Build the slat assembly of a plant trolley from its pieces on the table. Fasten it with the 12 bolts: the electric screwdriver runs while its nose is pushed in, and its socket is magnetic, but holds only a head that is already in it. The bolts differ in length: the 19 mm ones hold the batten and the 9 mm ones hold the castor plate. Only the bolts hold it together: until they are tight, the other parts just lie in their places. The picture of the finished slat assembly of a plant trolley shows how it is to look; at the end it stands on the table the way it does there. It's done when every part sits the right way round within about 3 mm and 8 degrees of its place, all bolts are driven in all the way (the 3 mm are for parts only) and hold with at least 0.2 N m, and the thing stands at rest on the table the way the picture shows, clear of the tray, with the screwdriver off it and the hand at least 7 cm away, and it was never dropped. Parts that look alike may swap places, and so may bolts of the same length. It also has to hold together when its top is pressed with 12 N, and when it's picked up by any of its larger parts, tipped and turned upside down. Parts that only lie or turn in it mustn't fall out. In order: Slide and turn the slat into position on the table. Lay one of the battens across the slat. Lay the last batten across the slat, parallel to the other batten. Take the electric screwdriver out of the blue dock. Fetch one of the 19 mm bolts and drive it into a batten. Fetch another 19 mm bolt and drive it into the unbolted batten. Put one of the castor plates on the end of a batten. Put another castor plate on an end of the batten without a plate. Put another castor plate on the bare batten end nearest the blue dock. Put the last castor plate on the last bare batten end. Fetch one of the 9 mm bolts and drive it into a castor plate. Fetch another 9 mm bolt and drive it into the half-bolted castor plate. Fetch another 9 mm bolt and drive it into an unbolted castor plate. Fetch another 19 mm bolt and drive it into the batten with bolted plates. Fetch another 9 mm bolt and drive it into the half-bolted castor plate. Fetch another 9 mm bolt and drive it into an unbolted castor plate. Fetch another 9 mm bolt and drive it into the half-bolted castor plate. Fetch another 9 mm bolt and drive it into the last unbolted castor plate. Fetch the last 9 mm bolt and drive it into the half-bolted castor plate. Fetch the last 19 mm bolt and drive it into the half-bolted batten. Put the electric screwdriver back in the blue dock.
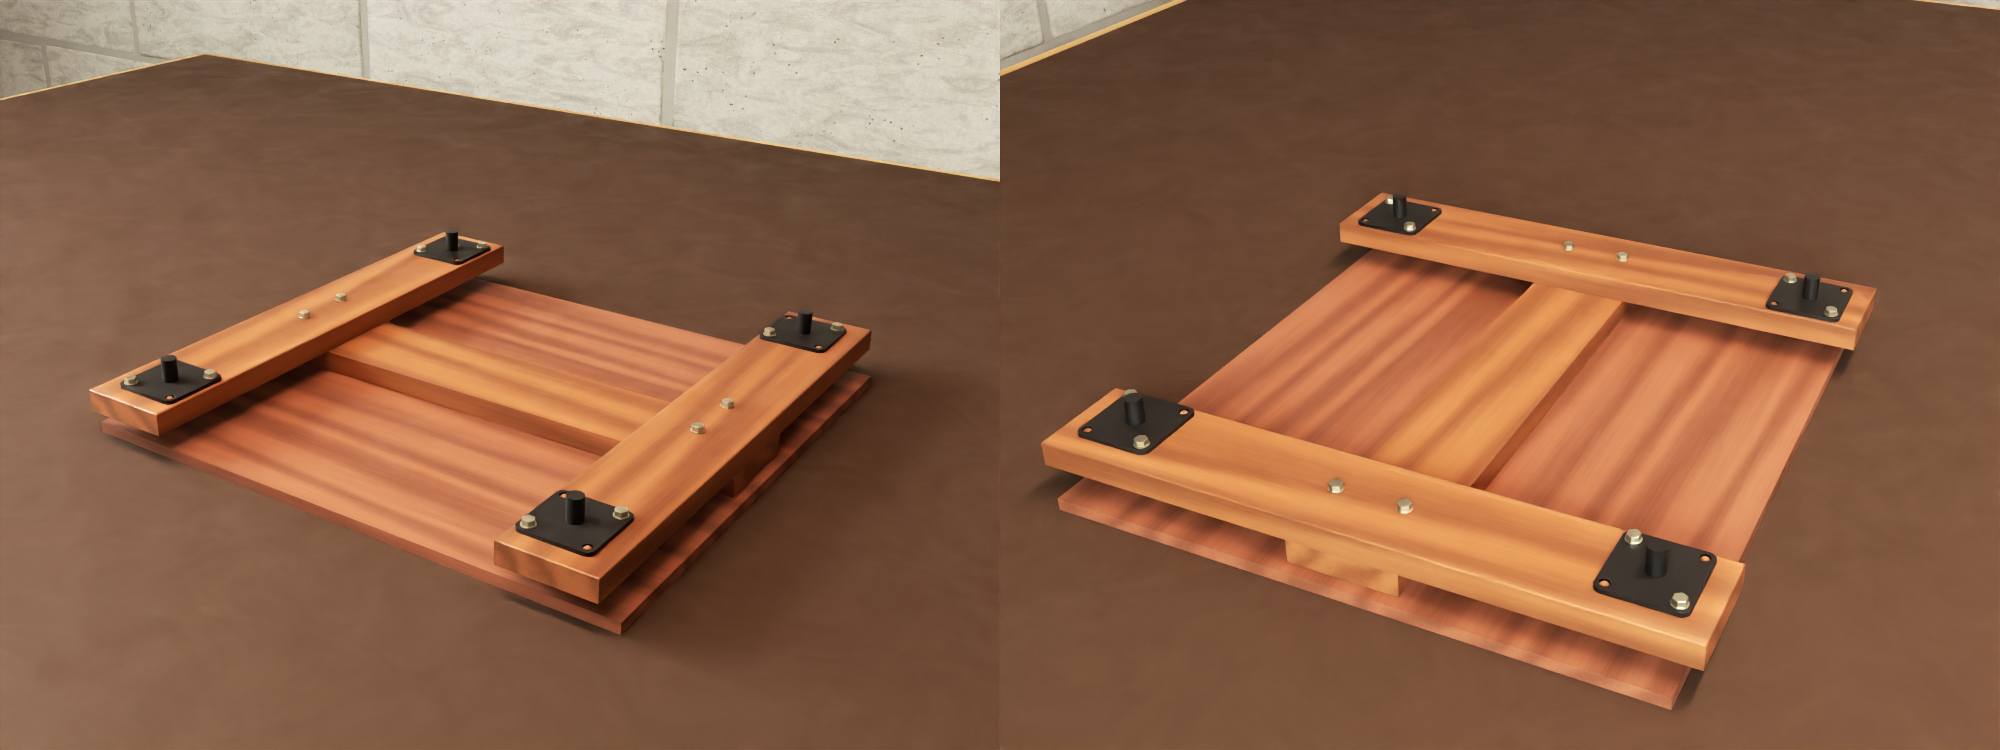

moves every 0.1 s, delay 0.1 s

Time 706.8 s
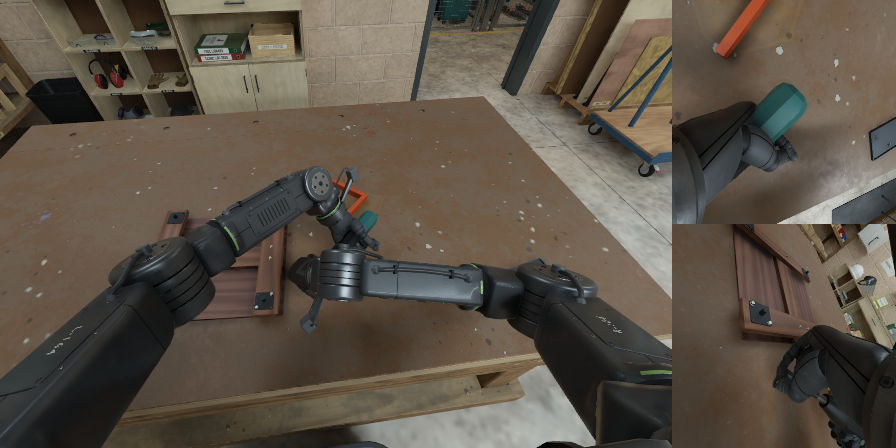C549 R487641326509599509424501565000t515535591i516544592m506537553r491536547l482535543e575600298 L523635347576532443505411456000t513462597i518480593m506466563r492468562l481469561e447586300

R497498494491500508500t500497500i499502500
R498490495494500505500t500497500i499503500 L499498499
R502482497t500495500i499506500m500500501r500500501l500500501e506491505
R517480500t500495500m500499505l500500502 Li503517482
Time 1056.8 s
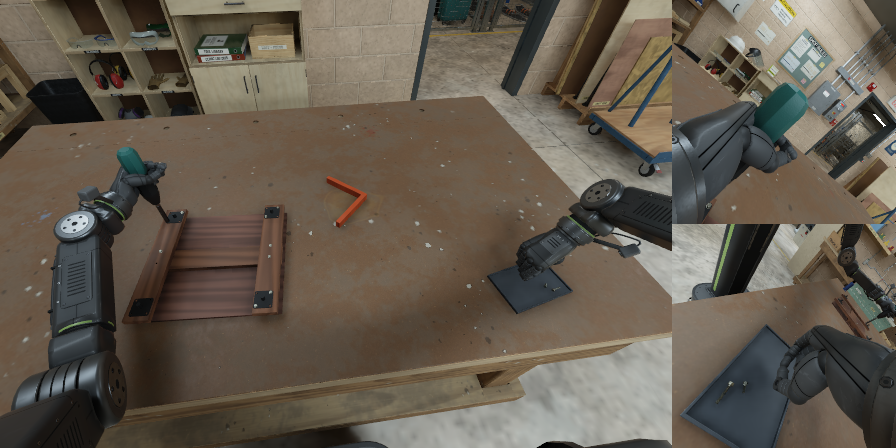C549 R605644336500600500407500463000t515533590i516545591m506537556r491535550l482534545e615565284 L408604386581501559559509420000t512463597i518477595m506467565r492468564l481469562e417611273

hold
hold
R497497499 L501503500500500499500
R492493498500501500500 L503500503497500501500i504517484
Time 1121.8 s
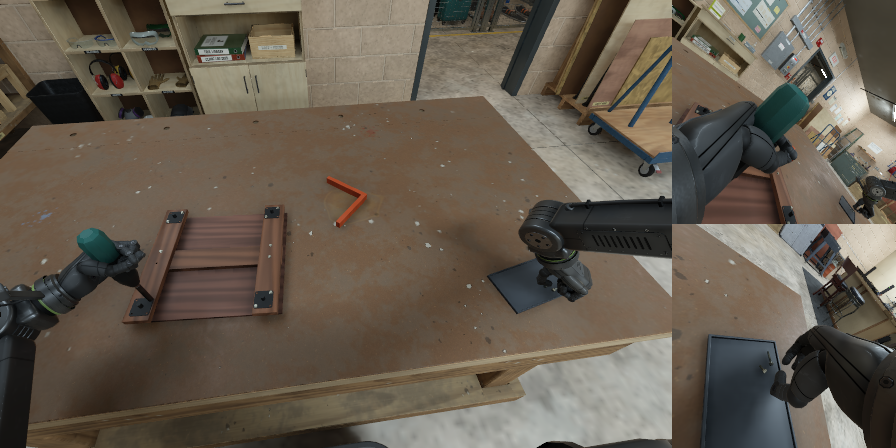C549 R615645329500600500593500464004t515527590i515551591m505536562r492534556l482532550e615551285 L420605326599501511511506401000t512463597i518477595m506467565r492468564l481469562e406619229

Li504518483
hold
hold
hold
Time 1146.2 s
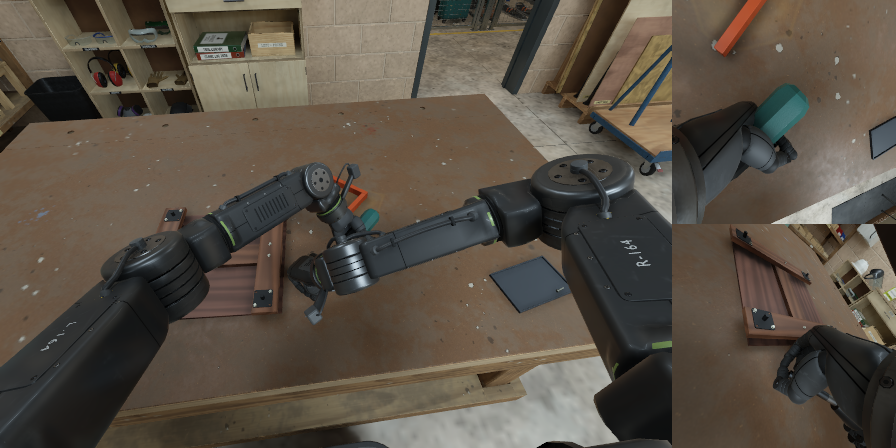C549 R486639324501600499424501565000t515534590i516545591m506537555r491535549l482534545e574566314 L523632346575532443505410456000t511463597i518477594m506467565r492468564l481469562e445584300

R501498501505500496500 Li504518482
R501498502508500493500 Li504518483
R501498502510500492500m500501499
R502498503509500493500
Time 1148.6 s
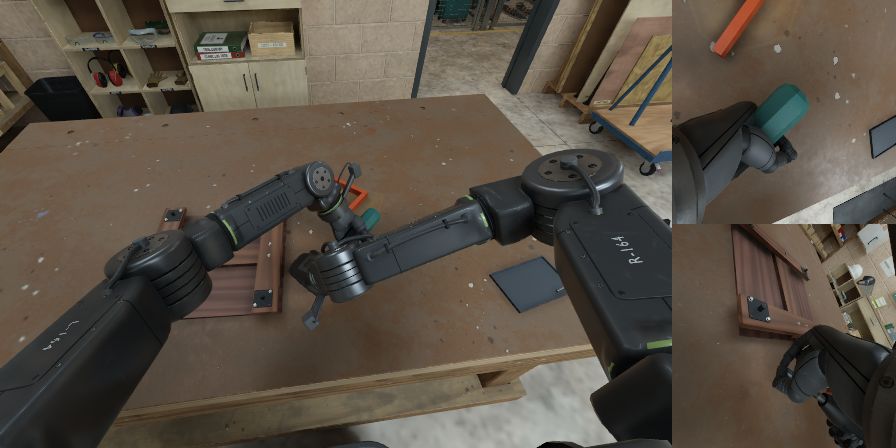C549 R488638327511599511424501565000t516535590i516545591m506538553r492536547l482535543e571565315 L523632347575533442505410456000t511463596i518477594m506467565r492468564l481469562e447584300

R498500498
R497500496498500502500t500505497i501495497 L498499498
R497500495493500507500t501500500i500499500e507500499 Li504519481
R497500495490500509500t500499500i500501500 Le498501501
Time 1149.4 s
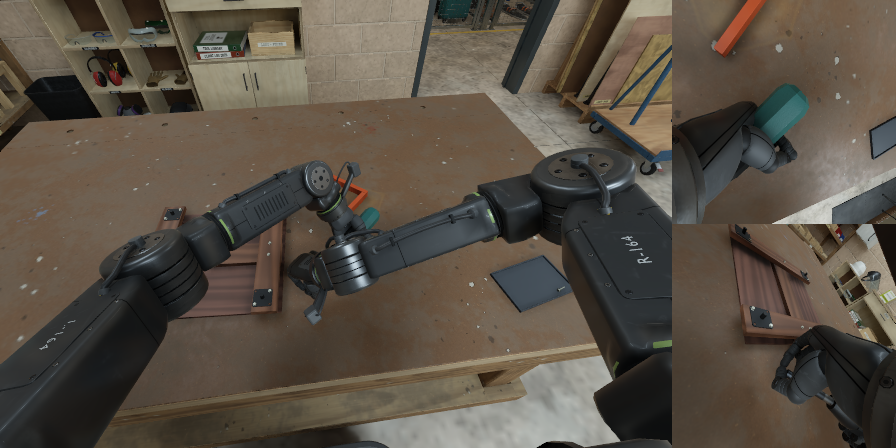C549 R486637325502600501424501565000t516533590i516546591m506538553r492536547l482535543e573564314 L523631347575532443505410456000t511463596i518478594m506467565r492468564l481469562e445583301

R528481504t499496500m500499504r500499503 Lt511482492
R546486507500501500500i499502500m500500505l501498504 L495496498502499500500
R560492509t499498500m500500505r500498505l500499503 L487493497504498499500i504519482
R567496510m500500505r500500503l501498503e558485470 L474487497508496498500
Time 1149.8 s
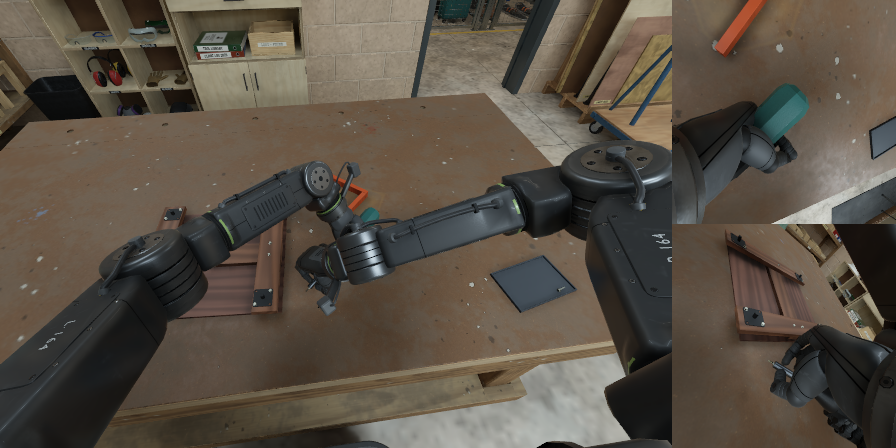C549 R493632325501600500424500565003t516529590i515550591m506537556r492535550l482534544e581560312 L523631347575532443505410456000t511463597i518477595m506467565r492468564l481469562e445584300

R569499511r500500503l501499502 L460480496511494496500
R569499512500501500500r500500502l501499502 L449474495515493495500i504519481
R569499513m499500502 L441471494517492494500
R570499513l500500501 L437469492518491494500e424495469
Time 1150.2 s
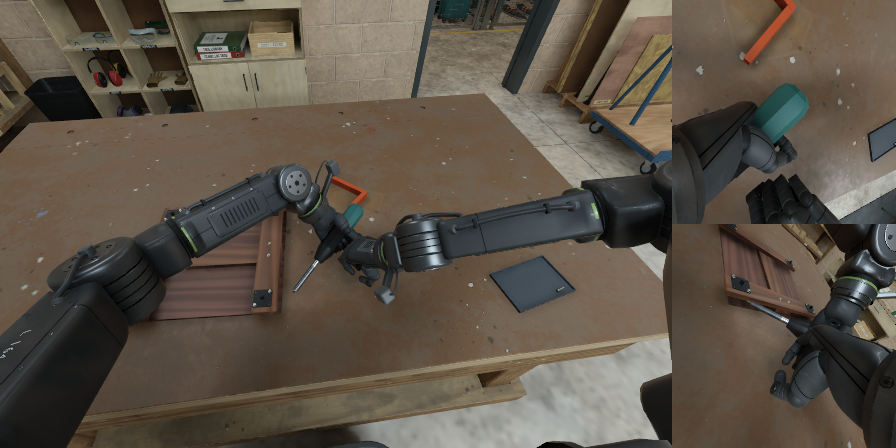C549 R514632329500600500425500566004t515528590i515551591m506537561r492535553l483532548e599557301 L513627346580535451505415447000t511463597i518477595m506467565r492468564l481469562e428585298

R571498513500501500500r500500501l500500501e541492455 L434470490518491494500i504518482
R571498512e538498453 L432471487518491493500i504518483
R571498512r500499501e534503452 L433472486518491493500
R570499511500501500500l500501501 L433474485519491493500
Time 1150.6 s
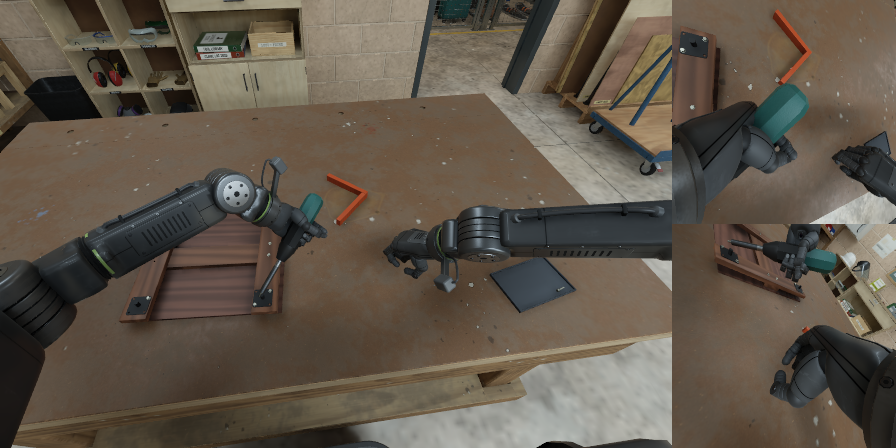C549 R537631333500600500425500567004t515527590i515551591m505537562r492534555l482532549e614554287 L493618345587537467506427432000t511463597i518477594m506467565r492468564l481469562e405583287

R570500512 L433475484519491494500
R570500511 L433477483519491494500
R570500510500501499500 L433478482518491494500
R571500509 L433479481518491494500i504519482
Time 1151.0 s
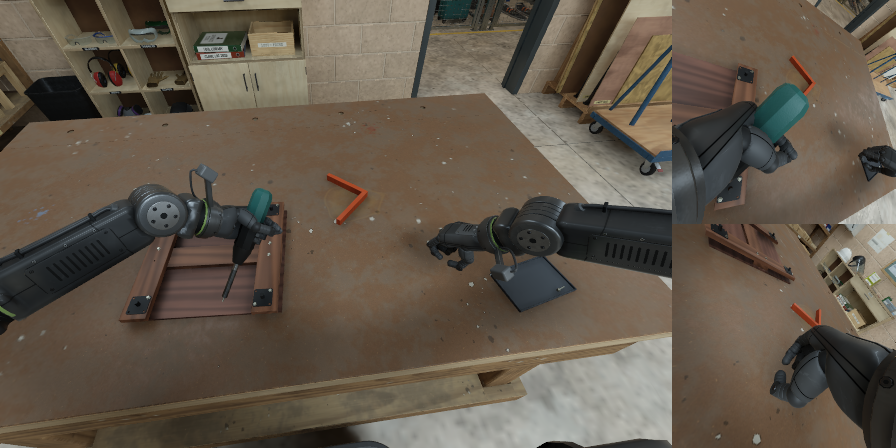C549 R559631337499600500426500567004t515527590i515551591m505537562r492534555l482533550e622555273 L473610342592535484508442419000t511463597i518477595m506467565r492468564l481469562e387580270

R571499509 L433479480518491494500
R571498510501501500500 L433480478519491494500
R571498511 L434482477519491494500i504519481
R569499511 L436484476518492494500
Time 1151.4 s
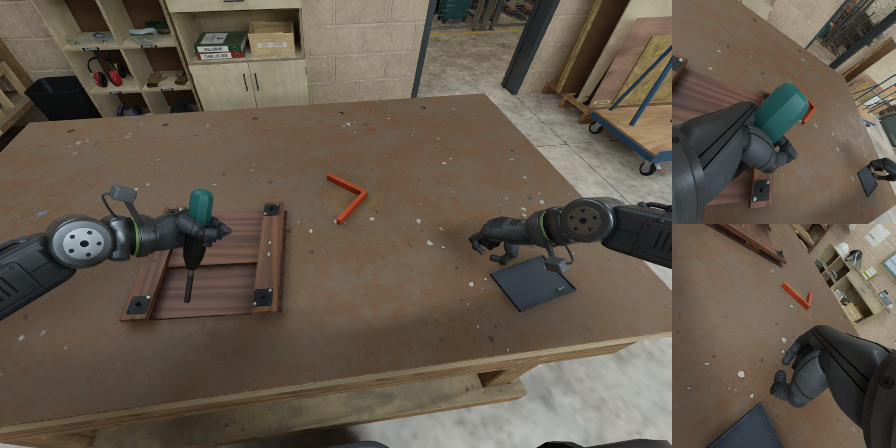C549 R581631341500600500427500568004t515527590i515551591m505537562r492534555l482533550e625556264 L452603337595530500513458410000t511463597i518477595m506467565r492468564l481469562e376574250

R565500511 L440487478517492494500
R559500510 L446490480515492495500i504518482
R547500508 L456493484513493496500i504518483
R535500506 L466495487510495497500
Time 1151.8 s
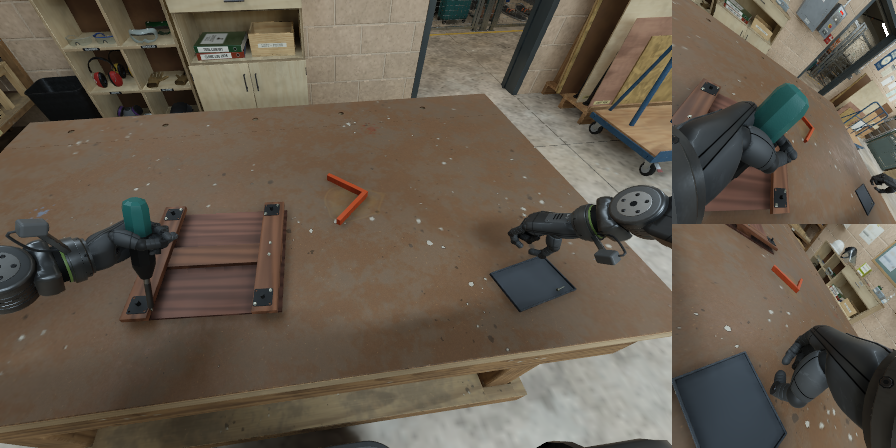C549 R602631344499600500427499568004t515527590i515551591m505537562r492534555l482533550e626556263 L433599331597522514519474405000t511463597i518478594m506467565r492468564l481469562e371567233

R526500504 L472496489509496497500
R522500503 L475496489508496497500i504519481
R521499503 L475496489507496497500e508524475
R521499502500501500500 L468495486509495497500i504519482
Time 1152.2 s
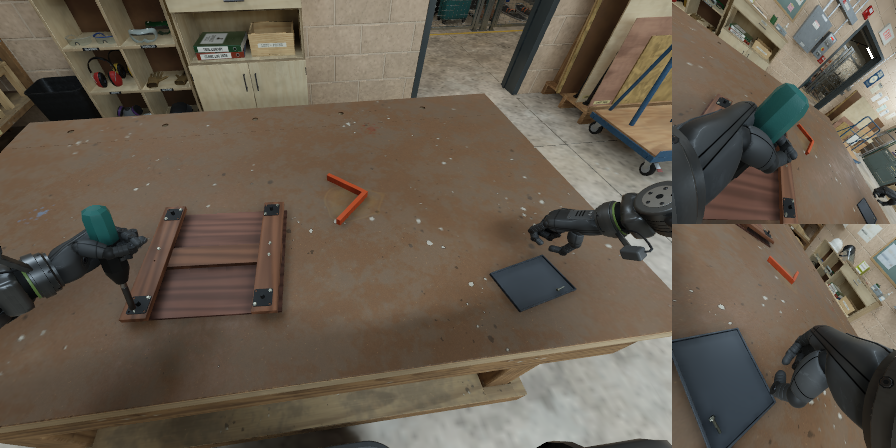C549 R612631346499600500427499568004t515527590i515551591m505537562r492534555l482533550e625557265 L423597328596517521523483404000t511463597i518477595m506467565r492468564l481469562e372568225

R522499502 L457494480512494496500e522550463
R519499502 L447495475515492495500e531561461
L443496473515491495500i504519481e537565466
L449498475514492495500
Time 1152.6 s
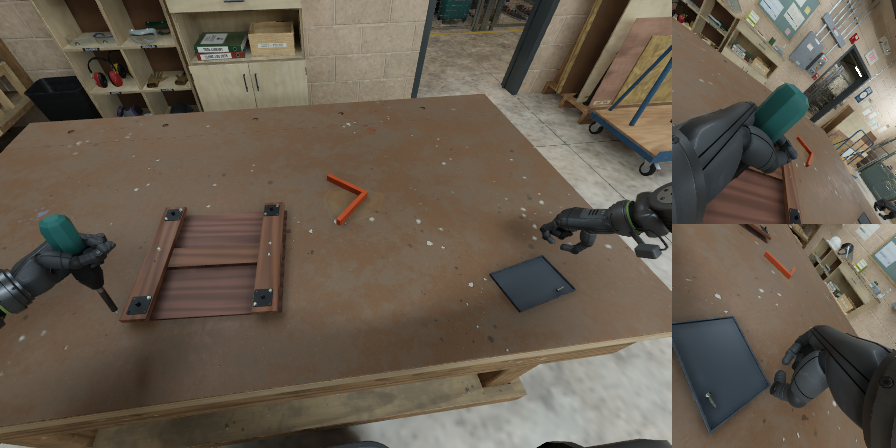C549 R619631347499600500428499569004t515527590i515551591m505537562r492534555l482533550e624557266 L412595323596510528528494404000t511463597i518477595m506467565r492468564l481469562e377581214

L460499480511494496500e531545489
L474500486507497497500i504518482
L486500492504498498500i504518483
hold
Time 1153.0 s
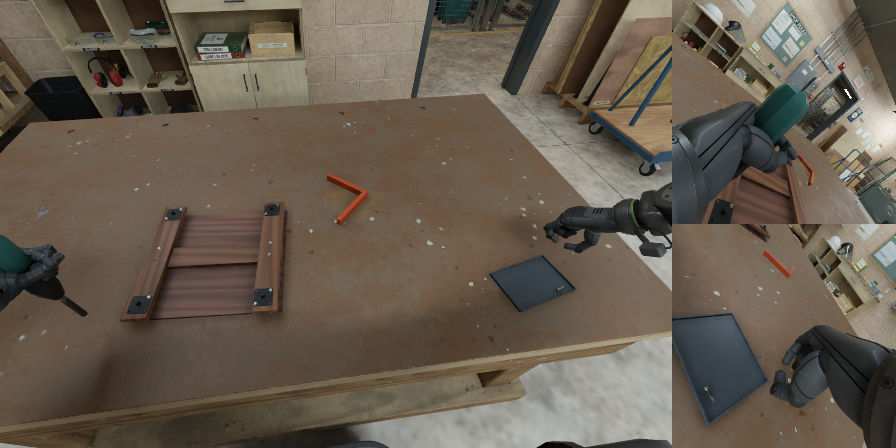C549 R620631347499600500428499569004t515527590i515551591m505537562r492534555l482533550e624557267 L398594318593501536536505407000t511463597i518478594m506467565r492468564l481469562e387596208

hold
Li504519481
hold
L500499499
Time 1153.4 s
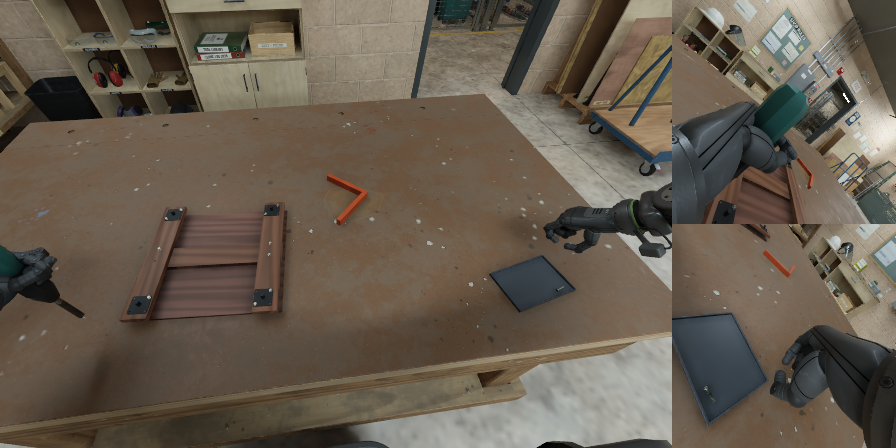C549 R620631347499600500428499569004t515527590i515551591m505537562r492534555l482533550e624557267 L396594317593499536536506407000t511463597i518477595m506467565r492468564l481469562e388598208

Li504518482
Li504518483
hold
hold
Li504519481
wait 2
Li504518482
Li504518483
hold
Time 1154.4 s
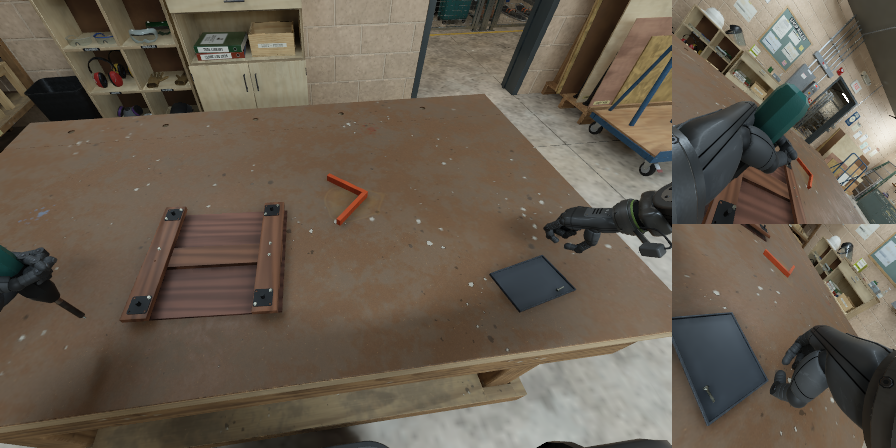C549 R620631347499600500428499569004t515527590i515551591m505537562r492534555l482533550e624557267 L396595317593499536536506407000t511463597i518478594m506467565r492468564l481469562e388598208

hold
hold
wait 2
Li504519482
hold
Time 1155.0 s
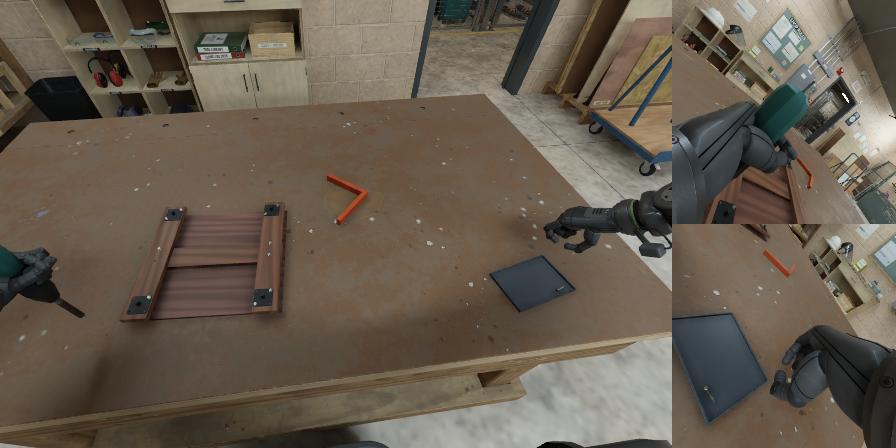C549 R620631347499600500428499569004t515527590i515551591m505537562r492534555l482533550e624557267 L396595317593499536536506407000t511463597i518477595m506467565r492468564l481469562e388598208

hold
Li504519481
hold
L501499499
L509499501i504518482e504507502
L518499504i504518483e508512503
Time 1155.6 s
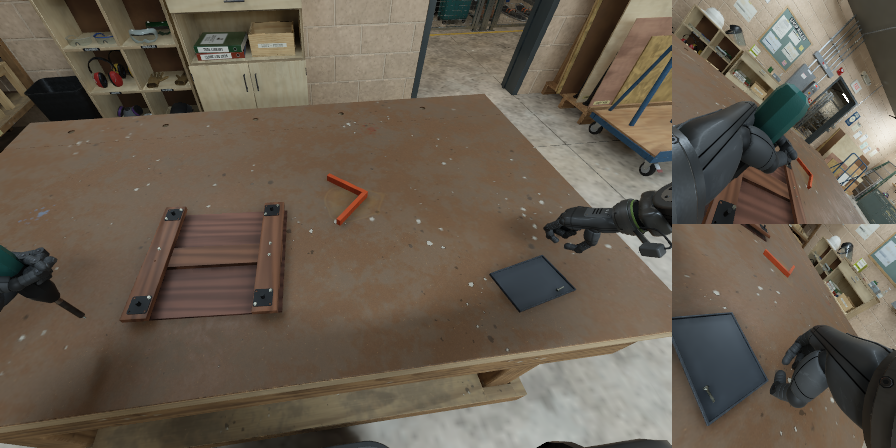C549 R620631347499600500428499569004t515527590i515551591m505537562r492534555l482533550e624557267 L396595317593499536536506407000t511463597i518478594m506467565r492468564l481469562e388598208

L531500509499500501500
L539501512
L538503511
L531505508i504519481
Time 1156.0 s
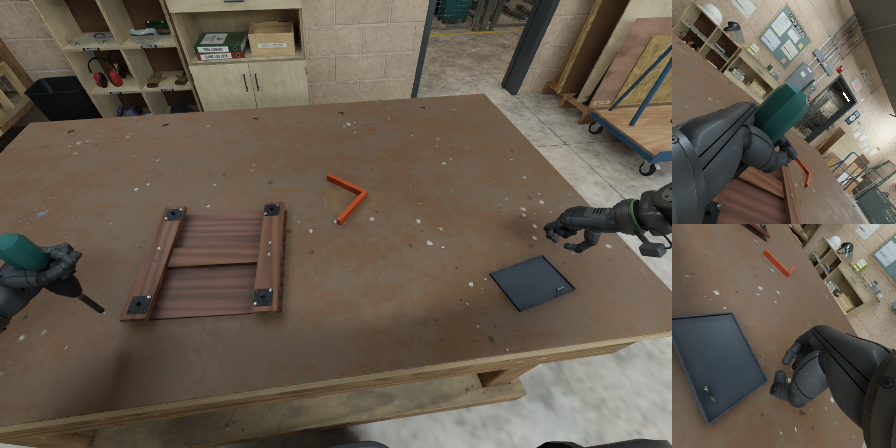C549 R620631347499600500428499569004t515527590i515551591m505537562r492534555l482533550e624557267 L406595320593499536536505407000t511463597i518477595m506467565r492468564l481469562e391601209

L519507504
L510508502i504519482
L504506500
hold
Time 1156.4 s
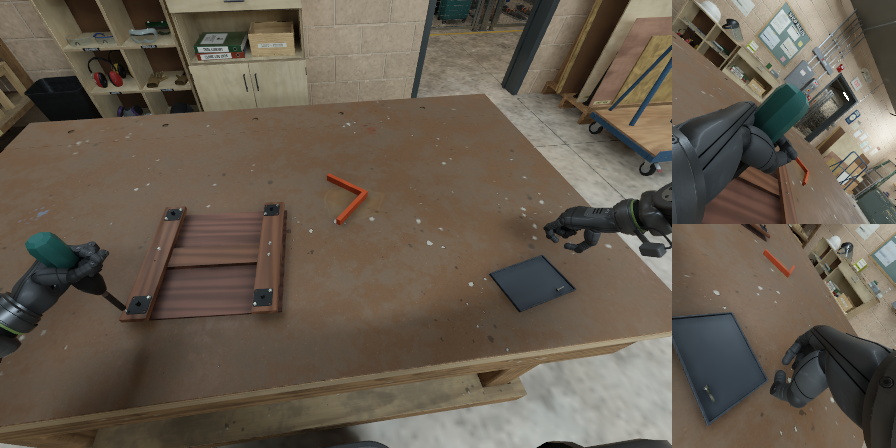C549 R620631347499600500428499569004t515527590i515551591m505537562r492534555l482533550e624557267 L412597322593499536536505407000t511463597i518477595m506467565r492468564l481469562e392603210

Li504519481
hold
hold
Li504518482
Li504518483
hold
L500499499
Li504519481
hold
hold
Li504518482
Li504518483
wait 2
L500502499
L499504499i504519481
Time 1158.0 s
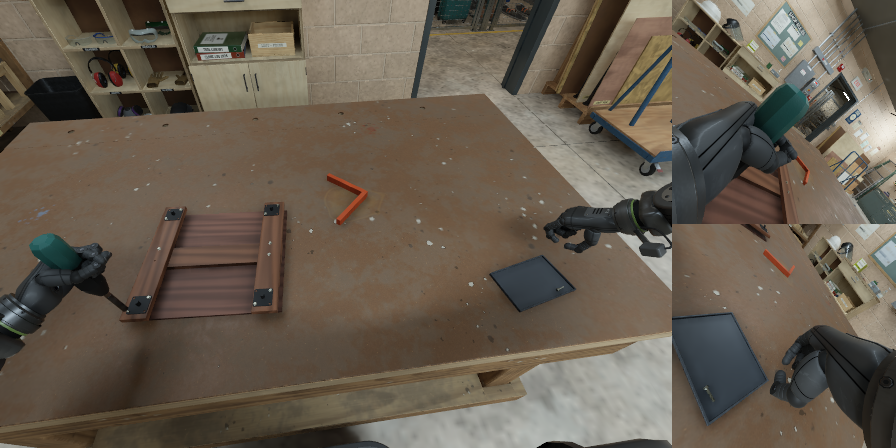C549 R620631347499600500428499569004t515527590i515551591m505537562r492534555l482533550e624557267 L412598322593499536536505407000t511463597i518477595m506467565r492468564l481469562e392604210

L499507499t512482492
L500508499i504519482
L501508499
L501508499
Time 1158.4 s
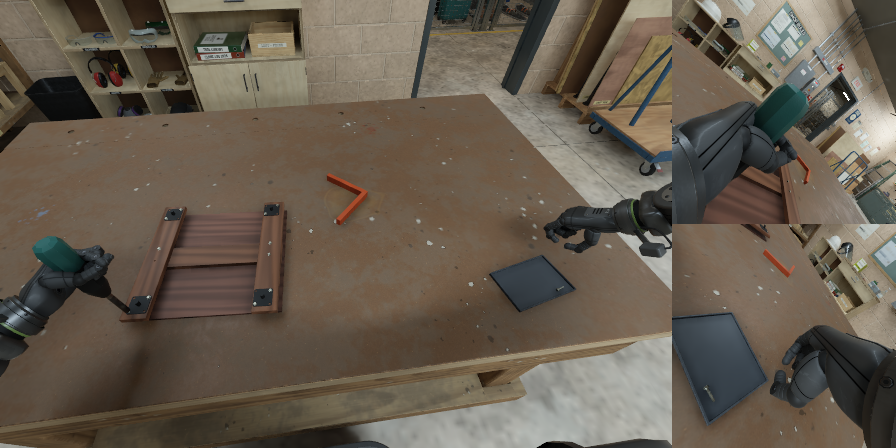C549 R620631347499600500428499569004t515527590i515551591m505537562r492534555l482533550e624557267 L412600322593499536536505407000t512463597i518477594m506467564r492468564l481469562e393605210

L501508500
L500505500
L499503500
hold
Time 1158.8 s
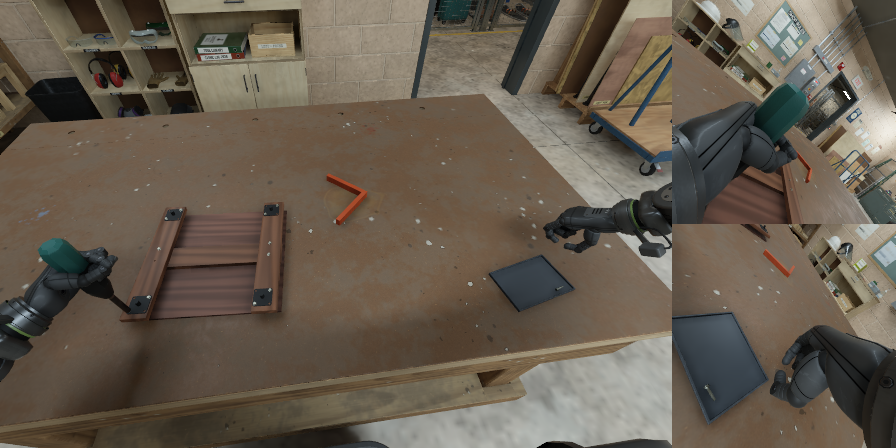C549 R620631348499600500428499569004t515527590i515551591m505537562r492534555l482533550e624557268 L412601322593501536536506407000t512463597i518477595m506467565r492468564l481469562e393605211

hold
hold
L498503499
Li504518483
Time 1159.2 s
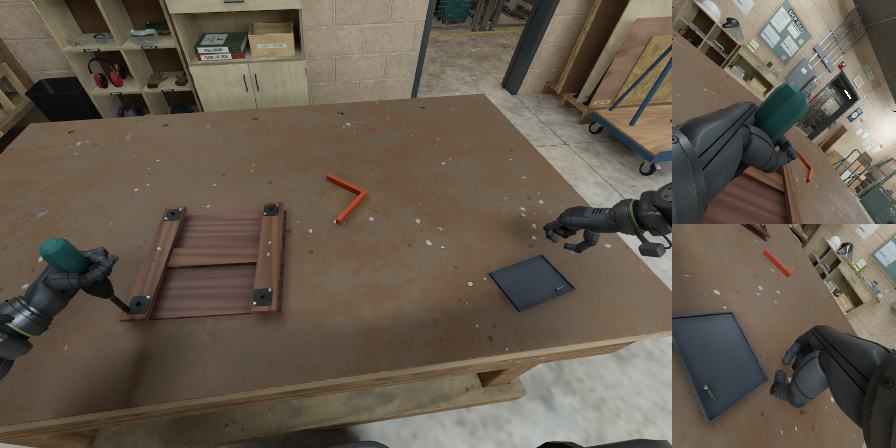C549 R620631348499600500428499569004t515527590i515551591m505537562r492534555l482533550e624557268 L412601322593501536536505407000t512463597i518477594m506467565r492468564l481469562e393605211

L498502498
hold
L498503498
hold
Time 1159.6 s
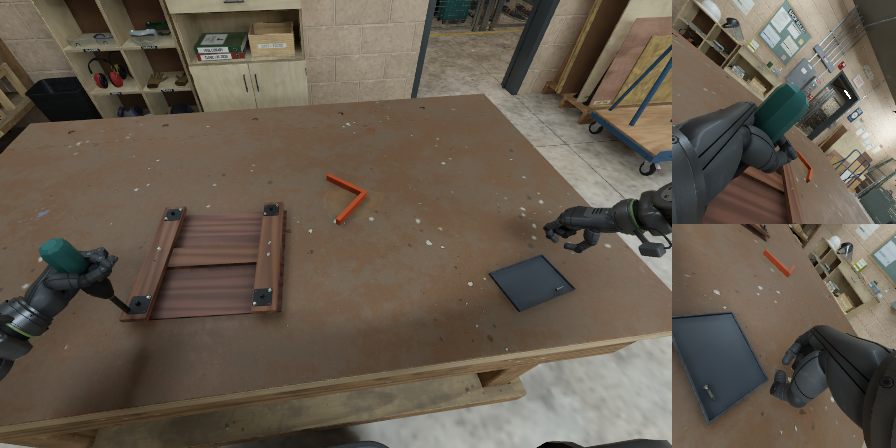C549 R620631348499600500428499569004t515527590i515551591m505537562r492534555l482533550e624557268 L412601322593501536536505407000t512463597i518477595m506467565r492468564l481469562e393605211

L499503498
hold
L500502499
L499502500
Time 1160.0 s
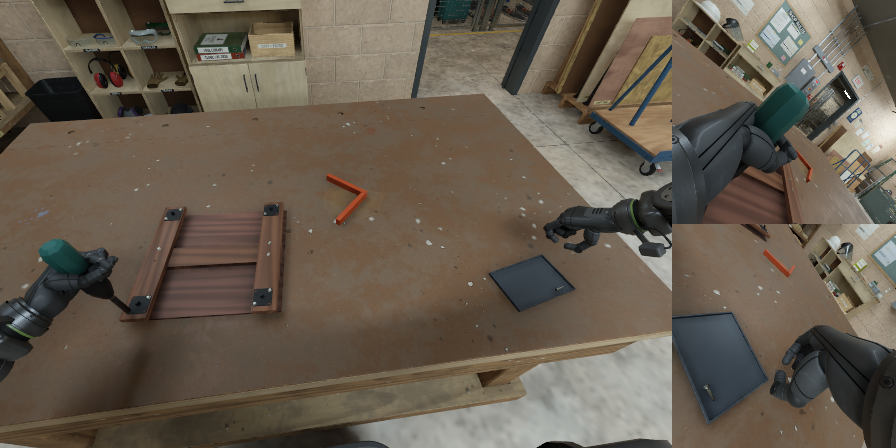C549 R620631348499600500428499569004t515527590i515551591m505537562r492534555l482533550e624557268 L412602322593501536536506407000t512463597i518477595m506467565r492468564l481469562e393606211

L499503500
L499503501
L498502500
L498502500i503517484
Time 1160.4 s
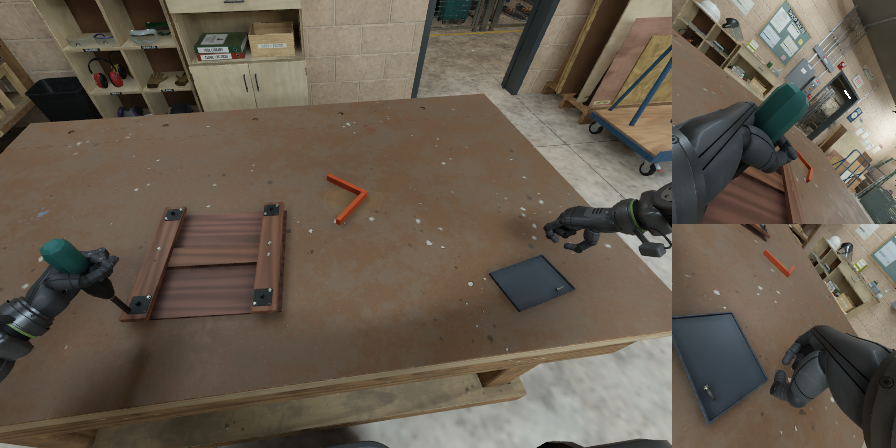C549 R620631348499600500428499569004t515527590i515551591m505537562r492534555l482533550e624557268 L413602322593501536536506407000t512463597i518478594m506467565r492468564l481469562e393606211

L497503500
L497503499
Li504518483
L497502498
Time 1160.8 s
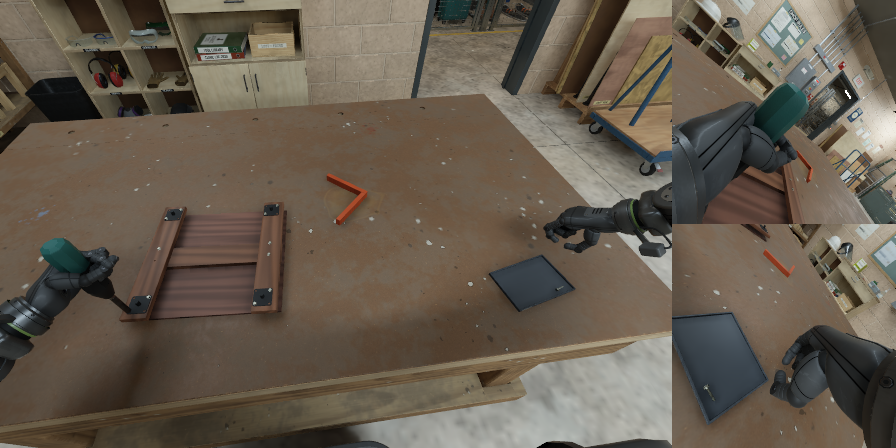C549 R620631348499600500428499569004t515527590i515551591m505537562r492534555l482533550e624557268 L412602323593501536536505407000t512463597i518477594m506467565r492468564l481469562e393606211

L497503497
hold
L499503497
hold
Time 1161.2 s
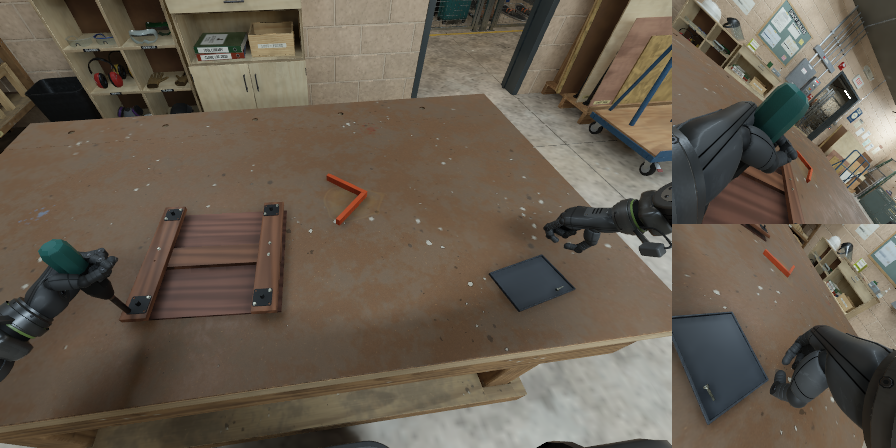C549 R620631348499600500428499569004t515527590i515551591m505537562r492534555l482533550e624557268 L412602322593501536536505407000t512463597i518477595m506467565r492468564l481469562e394606211

hold
L499502498
hold
L499502498
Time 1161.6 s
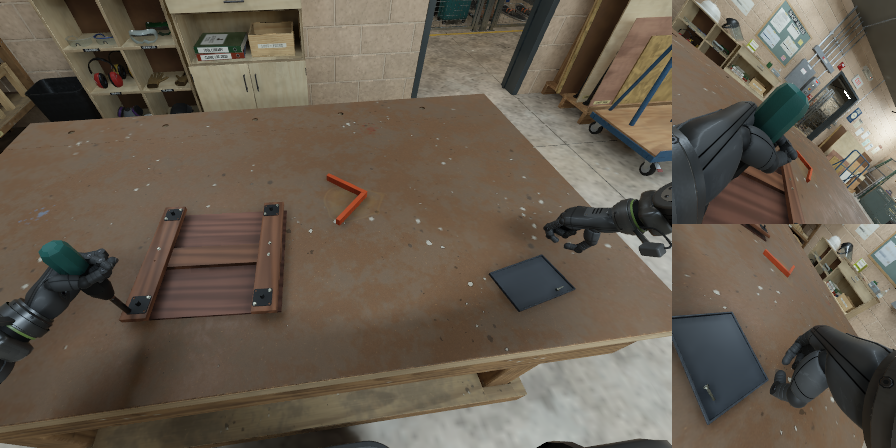C549 R620631348499600500428499569004t515527590i515551591m505537562r492534555l482533550e624557268 L412602322593501536536506407000t512463597i518477594m506467565r492468564l481469562e394606211

hold
Li503517484
Le558551522
L499503498
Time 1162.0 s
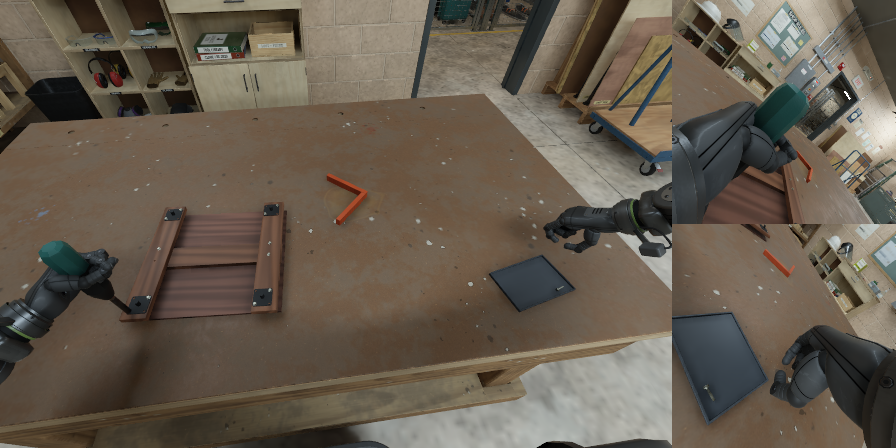C549 R620631347499600500428499569004t515527590i515551591m505537562r492534555l482533550e624557267 L412602322593501537537506407000t512463597i518478594m506467565r492468564l481469562e394606210

Li504518483
L499505501
L499503501
hold
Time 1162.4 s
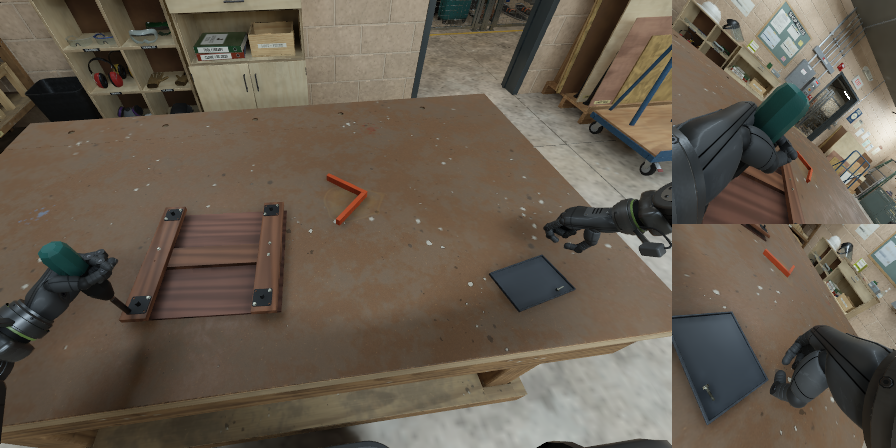C549 R620632347499600500428499569004t515527590i515551591m505537562r492534555l482533550e624557267 L412602322593501537537506407000t512463597i518477595m506467565r492468564l481469562e408618215

L499503500
hold
hold
L499504499
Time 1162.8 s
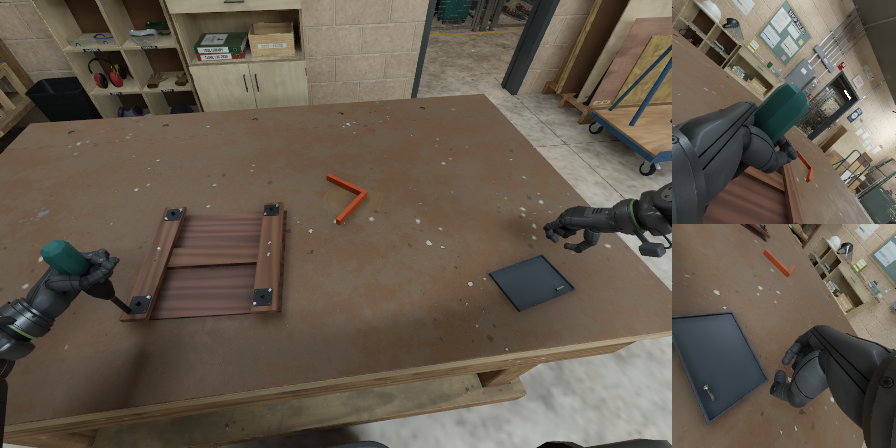C549 R620631348499600500428499569004t515527590i515551591m505537562r492534555l482533550e624557268 L413602322593501537536506407000t512463597i518477595m506467565r492468564l481469562e408619216

hold
Li503517484
hold
hold
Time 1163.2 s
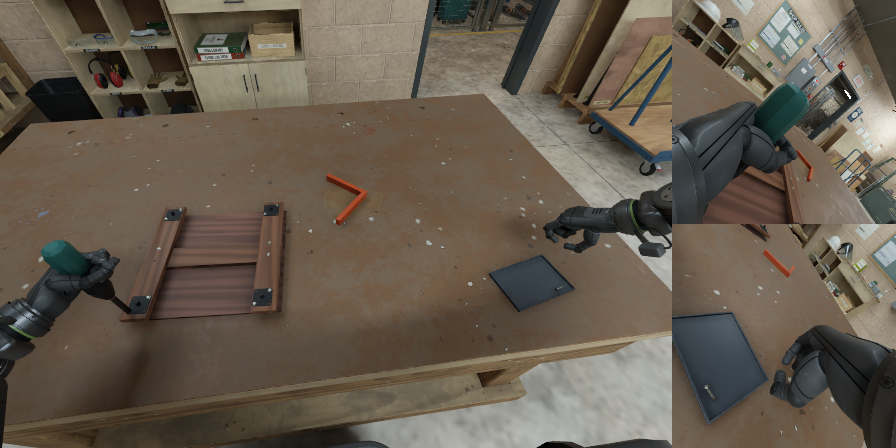C549 R620631348499600500428499569004t515527590i515551591m505537562r492534555l482533550e624557268 L413602322593502536536506407000t512463597i518477594m506467565r492468564l481469562e408619216

Li504518483
hold
Lt512481491
Le510506505
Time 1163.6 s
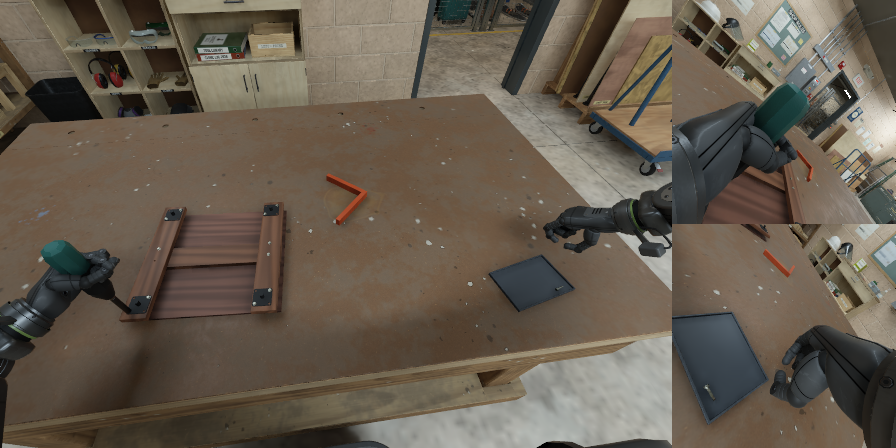C549 R620631348499600500428499569004t515527590i515551591m505537562r492534555l482533550e624557268 L413602322593502536536506407000t512463597i518477595m506467565r492468564l481469562e408619216

hold
hold
hold
Lt511481492
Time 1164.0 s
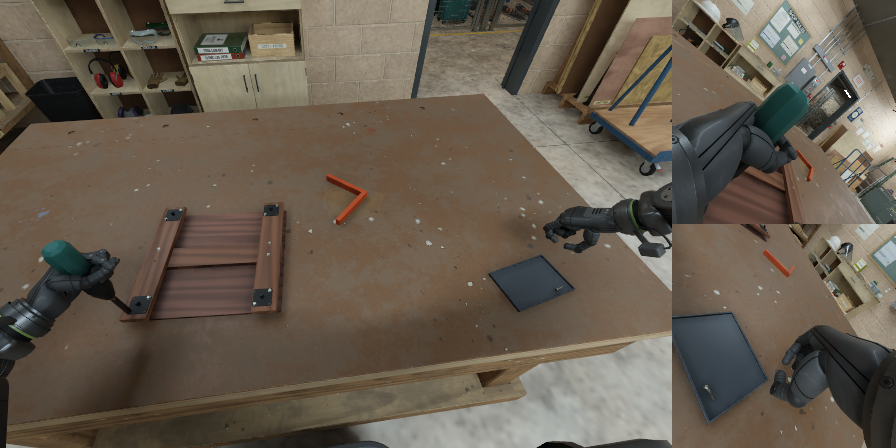C549 R620632348499600500428499569004t515527590i515551591m505537562r492534555l482533550e624557268 L413603322593502536536506407000t512463597i518477595m506467565r492468564l481469562e409620217

Li503518484
hold
hold
Li504520480
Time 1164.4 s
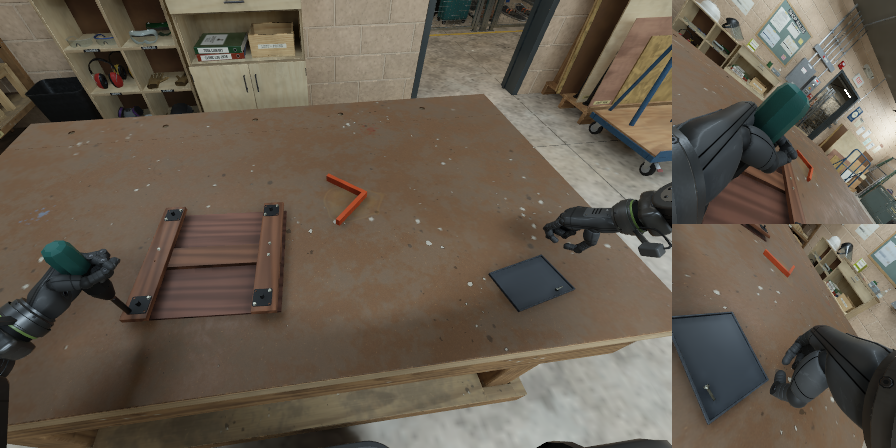C549 R620632348499600500428499569004t515527590i515551591m505537562r492534555l482533550e624557268 L413603322593502536536506407000t511463597i518476596m506467565r492468564l481469562e410620218

hold
Lt512481491
Li504518482
Li504518483
